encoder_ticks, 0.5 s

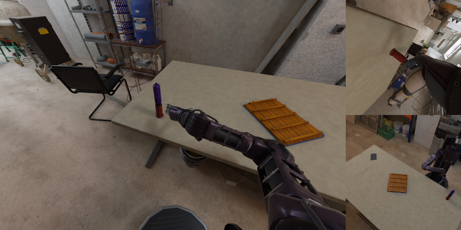R joints 50 39 -58 129 15 -73 -35, 533 -79 134, 87 -35 -34, 27 93 -27, 81, tips 13 -11 103, 17 90 104, 3 90 105, -11 90 102, -24 88 86. Torso joints 553. Base. Head -5 45. Camera 131 -8 516, 70 -6 -71, -9 -100 0
2611,2497,1391,3511,2214,1215,1653,81,13,-11,103,17,90,104,3,90,105,-11,90,102,-24,88,86,553,0,0,2048,1989,2566

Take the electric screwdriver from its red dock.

2611,2498,1391,3511,2215,1217,1653,81,13,-10,103,17,90,104,3,89,105,-10,90,102,-24,87,86,553,-25,60,2094,1988,2565
